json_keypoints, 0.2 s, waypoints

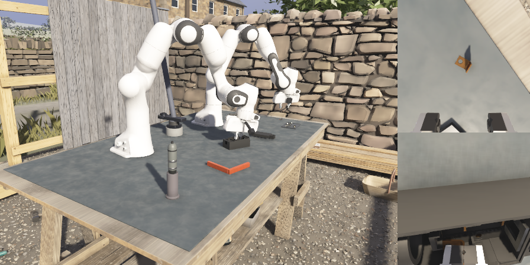R 408 20 48, -18 -8 -98, -48 -86 16, 0. L 415 769 103, -17 13 -98, 62 79 0, 40. Camera 1057 -1378 490, -52 81 -27, 84 54 2
{"right": {"points": [429.5, 30.2, 165.3, 412.6, 28.9, 46.0, 402.8, 11.3, 49.4]}, "left": {"points": [435.3, 754.2, 220.2, 433.8, 793.1, 102.7, 396.6, 745.7, 102.9]}}

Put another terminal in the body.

{"right": {"points": [429.4, 30.1, 162.3, 413.1, 29.7, 42.9, 402.4, 10.4, 46.5]}, "left": {"points": [435.5, 754.2, 220.2, 434.0, 793.1, 102.8, 396.8, 745.7, 103.0]}}
